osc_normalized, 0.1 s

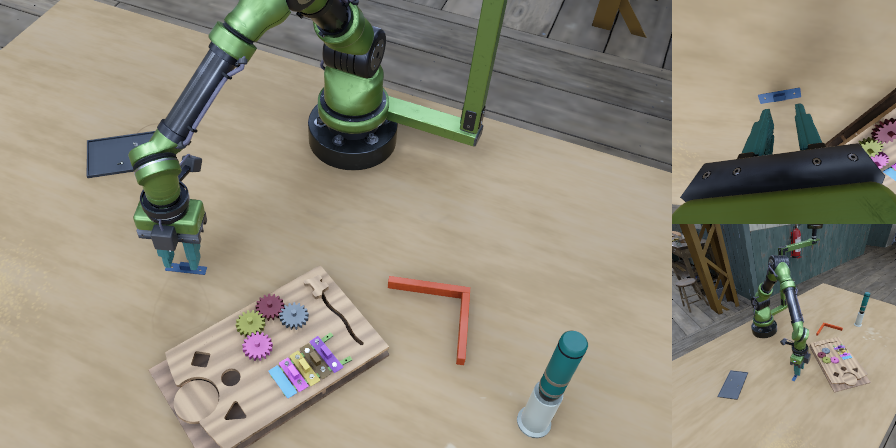R 411 -118 52, 0 0 -100, -31 95 0, 32. Camera 936 397 993, -57 -26 -78, -42 91 0

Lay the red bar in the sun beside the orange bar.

[0.000, 0.000, 0.000, 0.000, 0.000, 0.000, 0.32]
